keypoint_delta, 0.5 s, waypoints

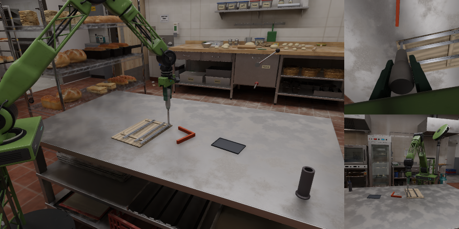R -38 423 1271, 0 100 0, -50 0 -86, 34. Base. Camera 601, -1 38 93, 100 3 0

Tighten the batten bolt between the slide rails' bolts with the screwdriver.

R500499500488500479513500521 B500500500
